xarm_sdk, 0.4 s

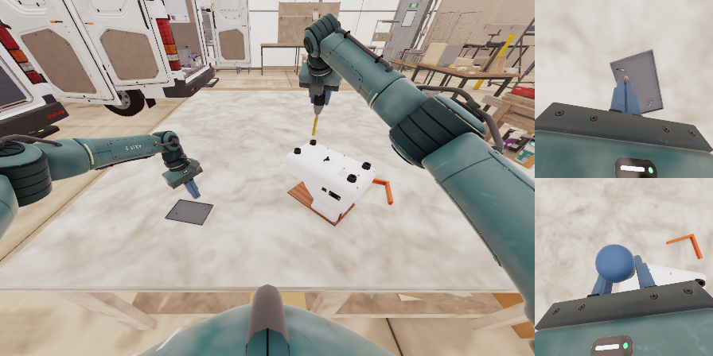R 726 -172 358, 56 -26 -79, -43 -90 0, 36. L 571 261 74, -9 -21 -97, -75 66 -7, 2. Base. Head 0 40. Camera 114 0 535, 77 0 -64, 0 -100 0
right.set_servo_cartesian([725.9, -171.5, 357.7, -179.7, -37.9, -25.6])
right.set_gripper_position(277)
left.set_servo_cartesian([571.3, 260.7, 73.8, -175.8, -12.7, -132.1])
left.set_gripper_position(14)
base.move(0.0, 0.0, 0.0)
head.move(0.1, 40.0)

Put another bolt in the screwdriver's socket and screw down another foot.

right.set_servo_cartesian([690.7, -137.9, 396.8, -179.7, -37.8, -15.3])
right.set_gripper_position(203)
left.set_servo_cartesian([569.7, 193.4, 99.0, -171.8, -28.3, -127.0])
left.set_gripper_position(0)
base.move(0.0, -0.2, 0.0)
